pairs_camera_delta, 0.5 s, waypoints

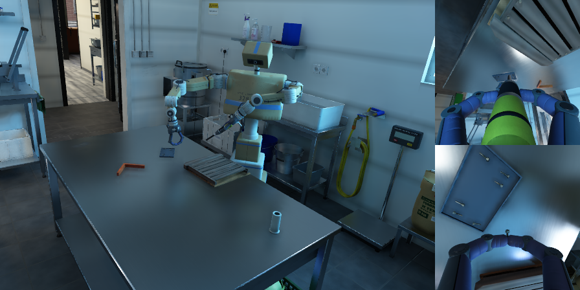R -272 2 2180, 14 92 36, 79 -32 52, 0, tips 0 -7 130, 0 6 130. L 20 -92 2075, -72 60 35, -15 37 -92, 23, tips 0 22 130, 0 -18 130. Base. Camera 894, 7 -93 -37

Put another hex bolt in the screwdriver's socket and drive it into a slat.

R: position x=+31 y=-2 z=-13 rotation rx=+4.9 ry=+30.0 rz=+4.4 thumb thumb_x=+0 thumb_y=+3 thumb_z=-2 index index_x=+0 index_y=-5 index_z=-3 | L: position x=+1 y=-1 z=+0 rotation rx=+0.2 ry=+0.0 rz=-0.1 grip=-14 thumb thumb_x=+0 thumb_y=-19 thumb_z=-11 index index_x=+0 index_y=+29 index_z=-22
